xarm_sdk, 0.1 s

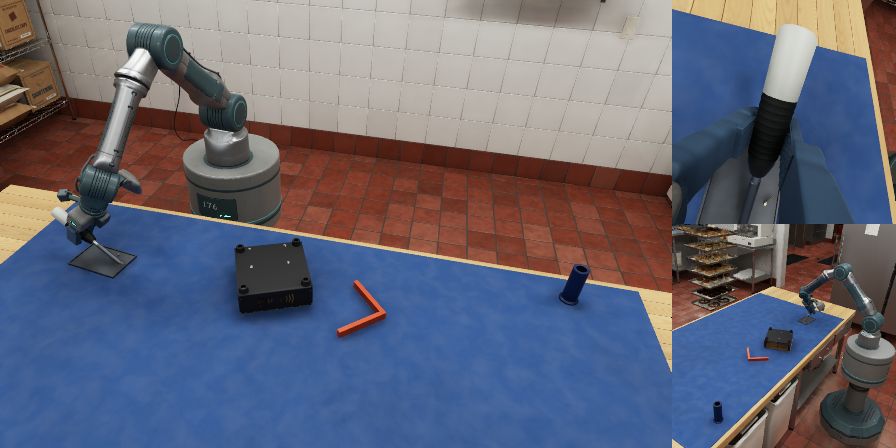R 563 -183 69, -20 -55 -81, -98 20 10, 26. Base. Camera 1429 695 884, -79 -17 -59, -23 97 3
arm.set_servo_cartesian([562.9, -182.7, 69.3, 172.7, -35.2, -97.2])
arm.set_gripper_position(247)
base.move(0.0, 0.0, 0.0)

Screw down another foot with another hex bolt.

arm.set_servo_cartesian([563.5, -179.2, 67.9, 172.7, -35.5, -97.2])
arm.set_gripper_position(0)
base.move(0.0, -0.1, 0.0)
